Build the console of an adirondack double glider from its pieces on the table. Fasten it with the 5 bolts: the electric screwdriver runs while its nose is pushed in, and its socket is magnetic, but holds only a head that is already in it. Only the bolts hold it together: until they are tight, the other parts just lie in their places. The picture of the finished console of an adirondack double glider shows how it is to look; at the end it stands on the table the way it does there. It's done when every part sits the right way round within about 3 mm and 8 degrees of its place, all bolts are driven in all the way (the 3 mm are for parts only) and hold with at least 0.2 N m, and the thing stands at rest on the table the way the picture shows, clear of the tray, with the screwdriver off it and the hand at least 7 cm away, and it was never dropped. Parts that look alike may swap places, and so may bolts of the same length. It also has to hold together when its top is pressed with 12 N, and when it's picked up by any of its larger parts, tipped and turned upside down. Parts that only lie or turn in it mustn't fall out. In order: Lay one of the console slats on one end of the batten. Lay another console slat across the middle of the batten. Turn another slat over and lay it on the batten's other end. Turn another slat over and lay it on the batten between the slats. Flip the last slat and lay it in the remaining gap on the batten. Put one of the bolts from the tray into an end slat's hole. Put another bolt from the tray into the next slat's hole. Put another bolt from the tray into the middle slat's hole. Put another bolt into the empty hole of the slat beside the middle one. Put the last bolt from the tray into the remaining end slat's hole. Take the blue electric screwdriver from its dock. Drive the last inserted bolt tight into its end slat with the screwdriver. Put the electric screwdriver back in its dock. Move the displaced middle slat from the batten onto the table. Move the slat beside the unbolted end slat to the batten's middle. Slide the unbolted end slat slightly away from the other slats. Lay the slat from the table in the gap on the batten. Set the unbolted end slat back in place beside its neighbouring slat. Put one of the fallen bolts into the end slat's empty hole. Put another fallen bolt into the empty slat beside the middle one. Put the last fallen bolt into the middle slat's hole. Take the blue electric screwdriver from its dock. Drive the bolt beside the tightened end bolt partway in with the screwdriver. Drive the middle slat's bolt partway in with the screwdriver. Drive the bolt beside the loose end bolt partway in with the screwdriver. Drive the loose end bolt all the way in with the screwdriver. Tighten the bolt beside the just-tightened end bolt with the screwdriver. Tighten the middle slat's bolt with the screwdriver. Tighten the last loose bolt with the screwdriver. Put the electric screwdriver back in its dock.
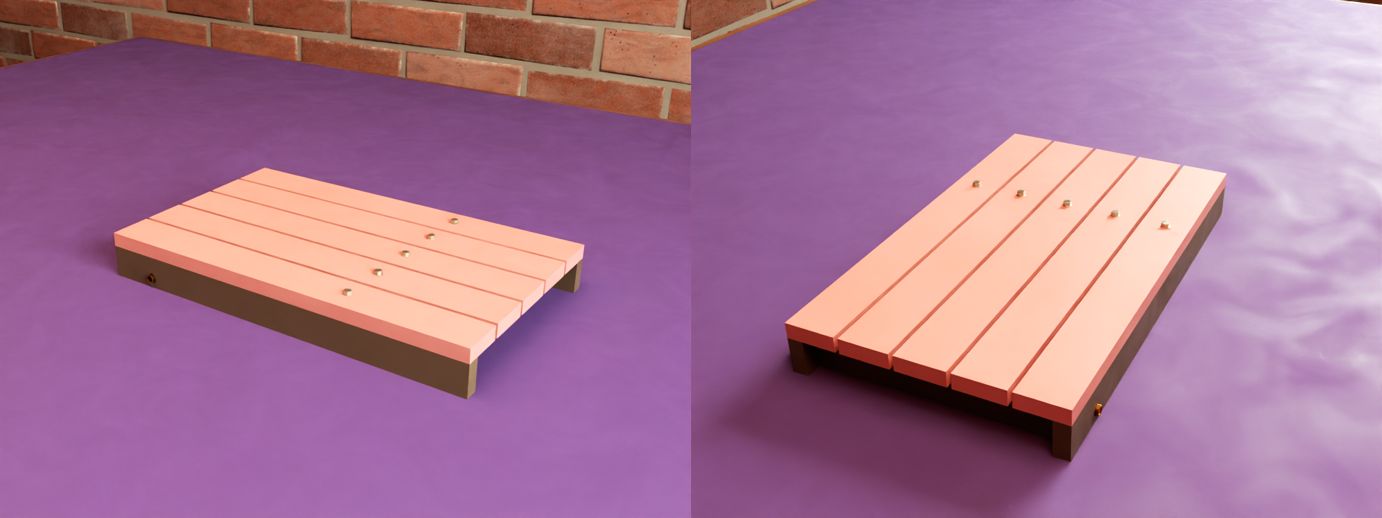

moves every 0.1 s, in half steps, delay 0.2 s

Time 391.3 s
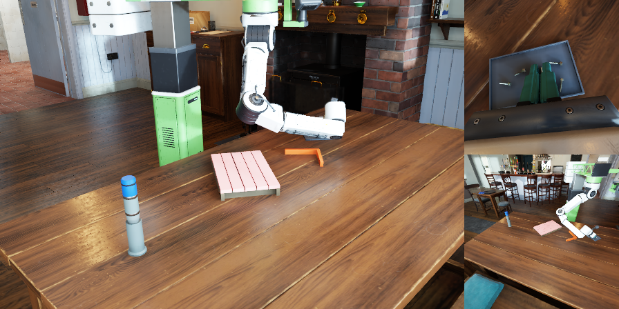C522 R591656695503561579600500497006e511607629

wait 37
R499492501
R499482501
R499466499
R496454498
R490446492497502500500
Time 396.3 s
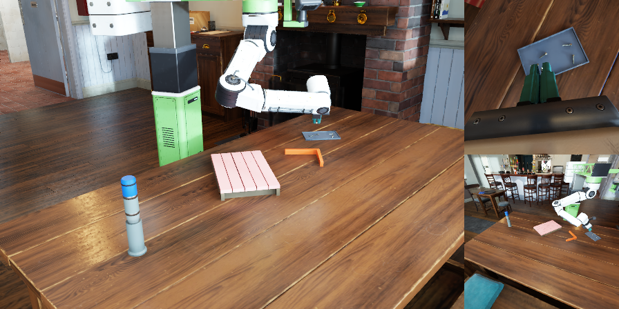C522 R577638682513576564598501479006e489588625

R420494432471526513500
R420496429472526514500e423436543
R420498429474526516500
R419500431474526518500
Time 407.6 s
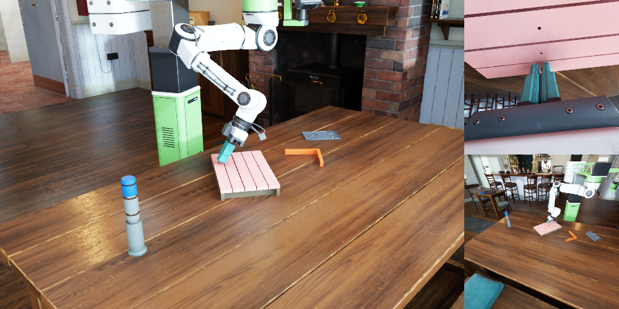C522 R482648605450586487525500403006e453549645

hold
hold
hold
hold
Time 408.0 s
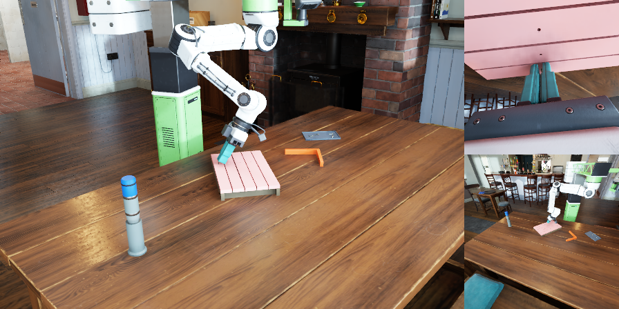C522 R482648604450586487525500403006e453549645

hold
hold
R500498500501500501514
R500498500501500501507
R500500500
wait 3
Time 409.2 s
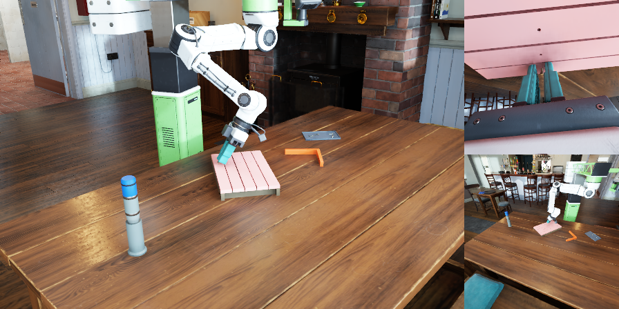C522 R482648604449585488525501403013e453549644

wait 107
R500496500
R501490501
R507482505500498497505
R519474512502490493500
R536472522503480489500
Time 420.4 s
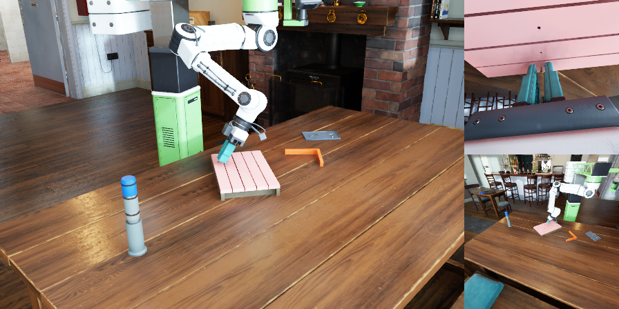C522 R482647605450585488525501403013e453548645

R555472534508470485500
R573478545509462481500
R585484555512456478500e489488515
R590490561515452475500
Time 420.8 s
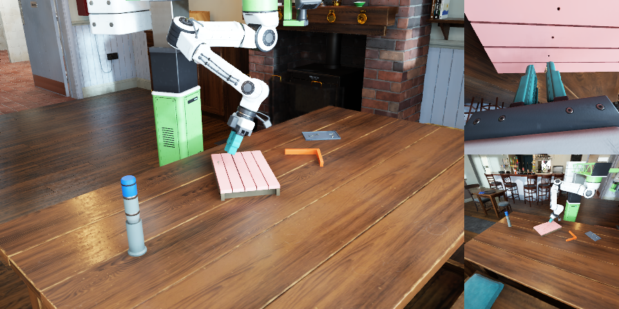C522 R491641610460590483541501409018e451543647

R593494564518450475500
R593494564521450478500
R594492563522450480500
R594490563525450483500e520516471
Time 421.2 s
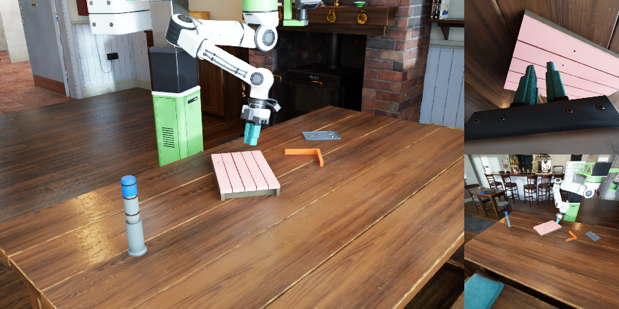C522 R510639624482597484571501430018e450541649

R593492564526450484500
R591494566528450486500
R591494566527450489500
R589498565529450493500
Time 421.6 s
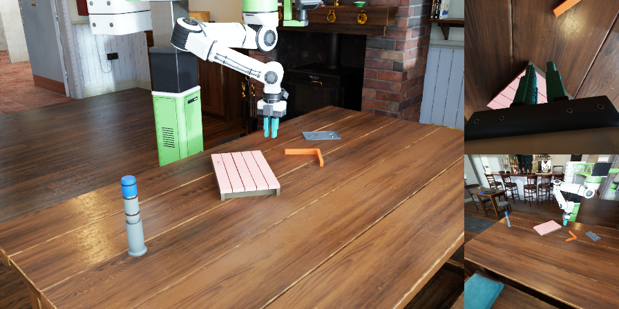C522 R530637637498600499592502461018e455544643

R583500565530452494500
R580502568530452497500
R580502568530450500500
R581502569530450503500
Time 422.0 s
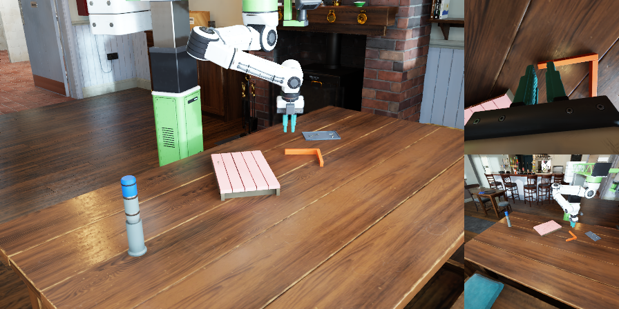C522 R549636652499598520600501497018e470550630

R581502569529450506500e634556449
R580504571529450509500
R579506569526452511500
R577506565525452513500
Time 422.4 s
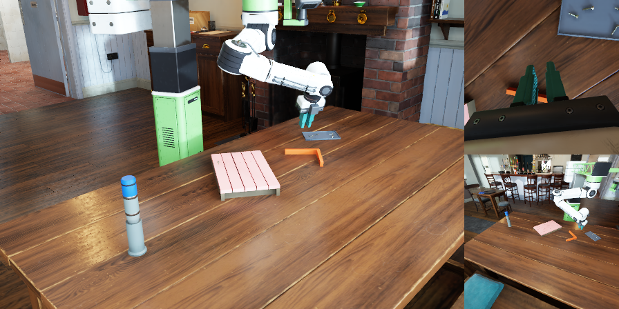C522 R566637667485591538594501534018e496560617

R576504563523450514500
R575506562522450518500
R576504558520450519500
R576506555519452521500
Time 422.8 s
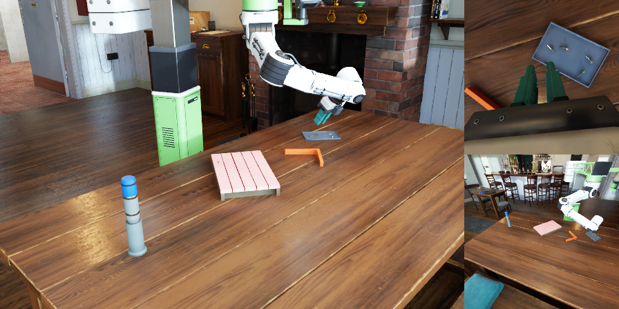C522 R582638681460580544575501566018e531570615

R571512552516456521500
R560522546512462519500
R545534535508470515500
R529542523505480509500
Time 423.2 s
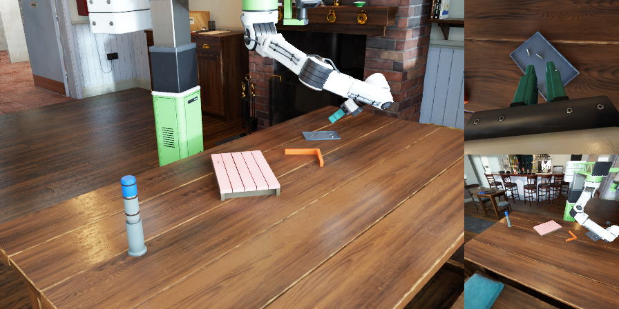C522 R598640692434566536548501588018e566578627

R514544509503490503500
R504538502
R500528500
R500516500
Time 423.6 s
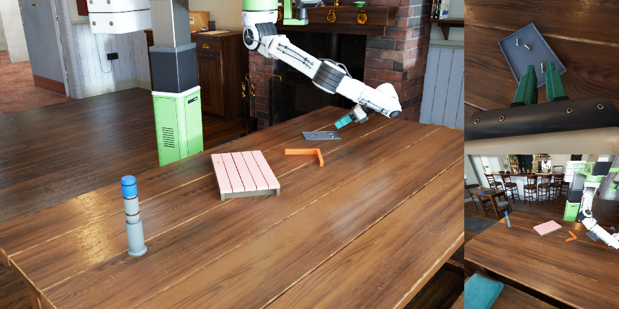C522 R603649697426561529536500593018e580584639

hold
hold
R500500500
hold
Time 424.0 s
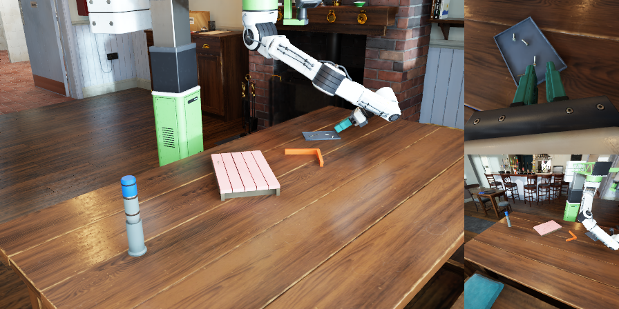C522 R603652697426561529536500593018e580586640

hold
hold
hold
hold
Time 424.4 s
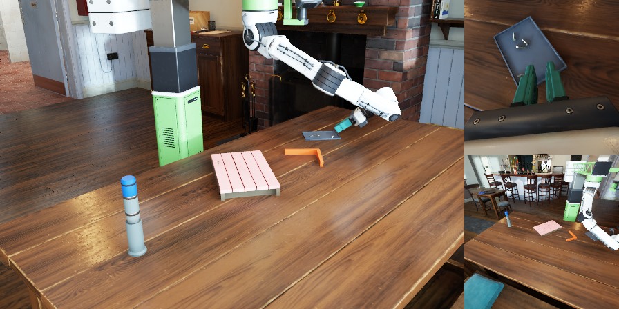C522 R603652697426561529536500593018e580586640

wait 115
R500498500
R500492500
R500486500
R499474499
R499462499
R499454499
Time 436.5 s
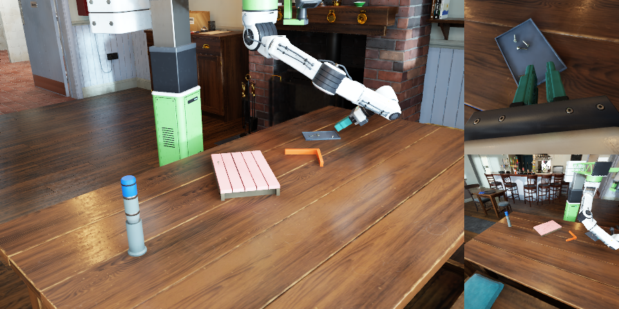C522 R603650697426561529536500593018e580585640

R499454501
R500464500
R500476500
R500486500
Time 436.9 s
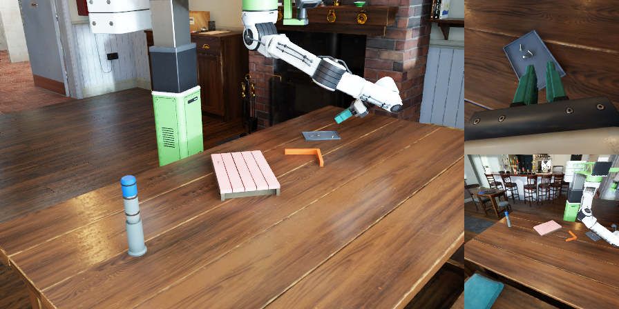C522 R603641697427561529536500593018e580581637

hold
hold
hold
hold
hold
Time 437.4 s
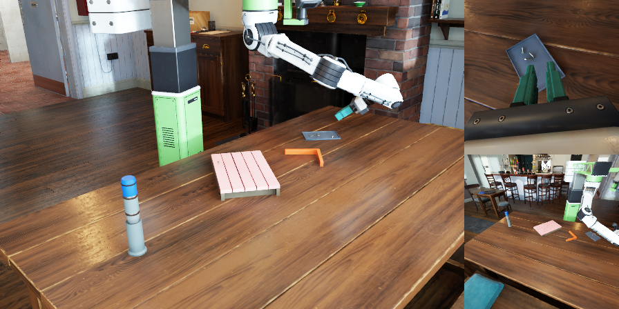C522 R603638696426561529536500593018e580579636

B502501500
B508505500
B516510501
B522514501
B523516500
B520514500
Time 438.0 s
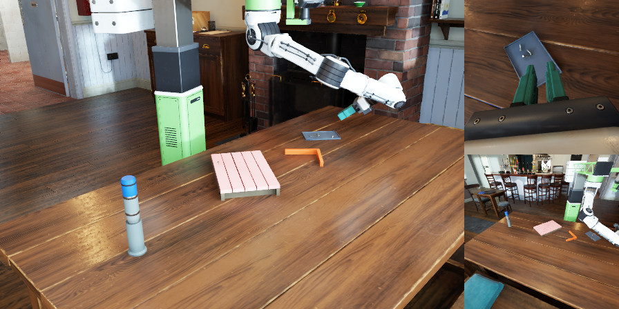C522 R608638697426561529536500593018e584579637

B513509501
hold
hold
hold
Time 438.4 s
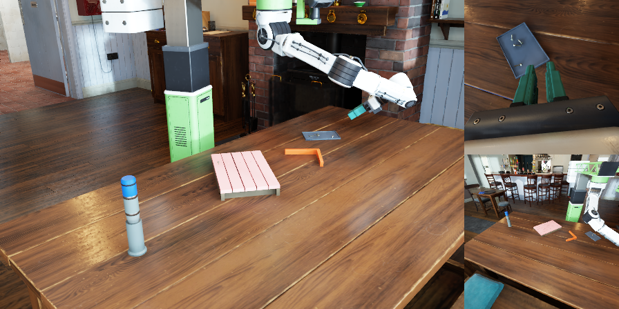C522 R618639699426561529536500593018e594579639

hold
R499500501
hold
hold
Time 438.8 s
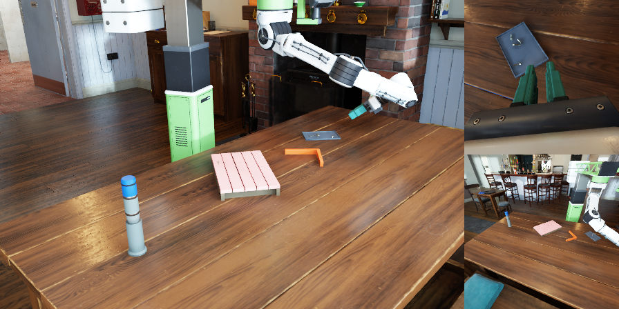C522 R618639699426561529536500593018e595579639

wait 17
R497500500500496500500
R494500500500490500500e512486505
R490500498500480500500e526470511
R485502495500468500500
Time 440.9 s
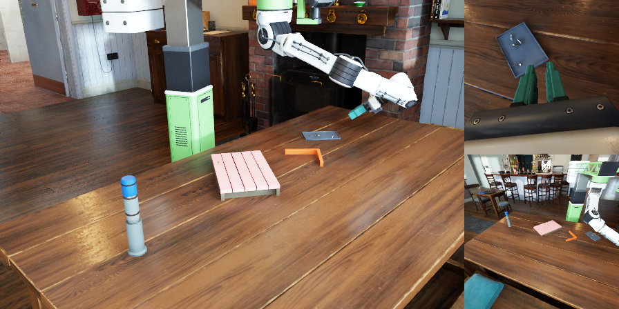C522 R618639699426561528535500594018e595579639

R479504495500456500500
R475506493500448500500
R475508493500444500500e546464536
R476510492500442500500e549456539
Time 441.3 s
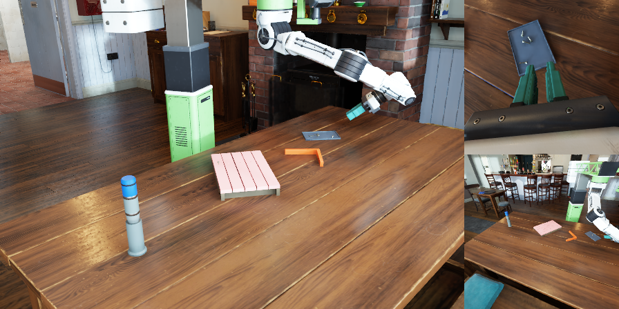C522 R614639698422561511514500599018e600575643

R479508492500442500500
R478508490500442500500
R479510492499442499500
R481512493500444500500
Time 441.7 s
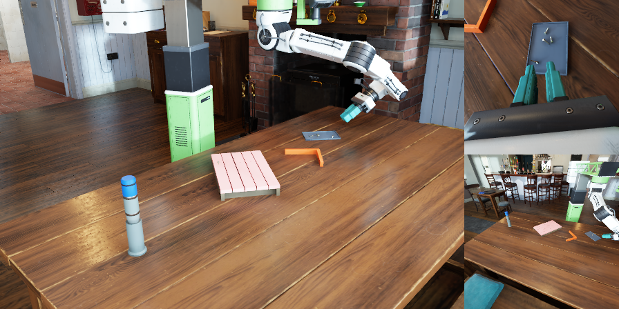C522 R609641697424561478471499596018e609568651

R482514495500444500500
R482516495500442500500
R483518496500444500500
R486520496500446500500
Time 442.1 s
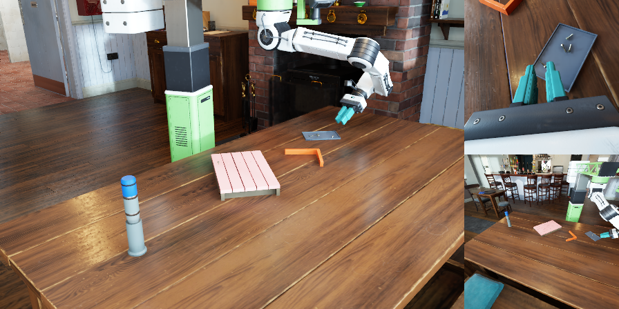C522 R605644695440561448434499576018e615567658

R487520498500452500500
R489520499500462500500
R492518500500476500500
R496514501500486500500
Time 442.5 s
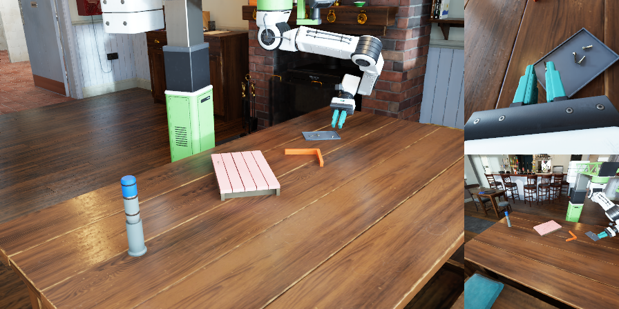C522 R602648694465561429410499544018e620567667

hold
R500502500
hold
hold
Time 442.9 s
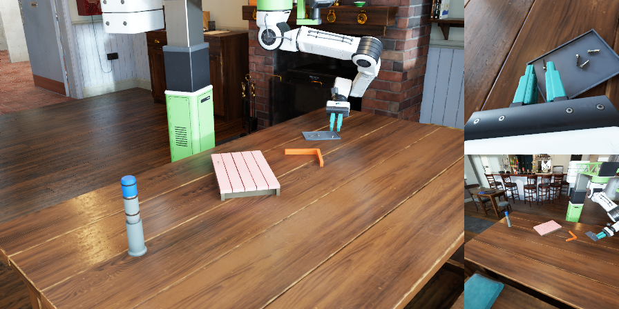C522 R601652694474561425405499532018e622568671

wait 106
R500500500500500500494
R499502499
R496504496
R492506491500500497504
R489506488
